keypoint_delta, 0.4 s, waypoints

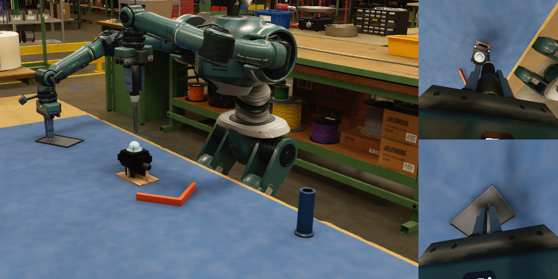R -570 589 1928, 0 100 0, -60 0 80, 8. L -216 345 1627, 1 100 0, 66 -1 75, 34. Base. Camera 1377, 1 30 96, 100 -2 0

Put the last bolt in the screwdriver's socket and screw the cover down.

R496499499515501517485501484 L500499499479500477523500528 B500499500
